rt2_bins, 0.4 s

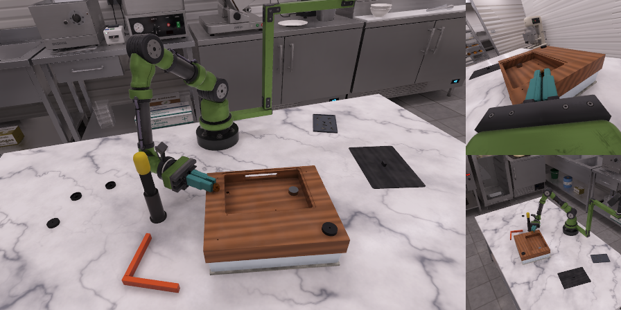R 393 -87 113, 67 74 -3, 74 -67 0, 7. Camera 941 -127 592, -80 16 -58, 23 97 -5

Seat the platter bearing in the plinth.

0 128 128 128 128 128 128 171
